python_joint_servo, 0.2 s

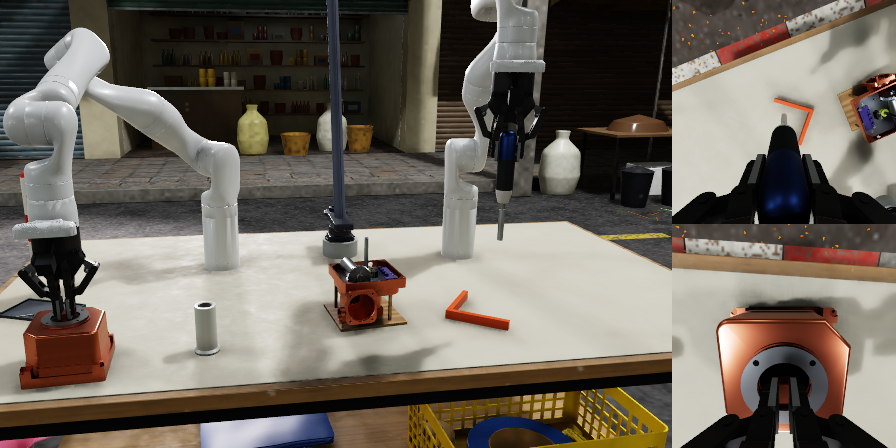R joints -48 55 -47 72 40 70 3, 582 -579 118, 0 0 -100, 6 -100 0, 7. L joints 6 26 -10 62 4 93 5, 543 229 369, -1 0 -100, -34 -94 0, 32. Camera 1592 -265 513, -96 15 -25, 16 99 0
right.servo_j([-0.831, 0.958, -0.828, 1.251, 0.697, 1.217, 0.055])
right.gripper.move(0.007)
left.servo_j([0.099, 0.454, -0.183, 1.083, 0.077, 1.618, 0.089])
left.gripper.move(0.032)

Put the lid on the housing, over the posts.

right.servo_j([-0.831, 0.956, -0.829, 1.248, 0.696, 1.221, 0.056])
right.gripper.move(0.000)
left.servo_j([0.032, 0.500, -0.164, 1.007, 0.085, 1.637, 0.179])
left.gripper.move(0.022)
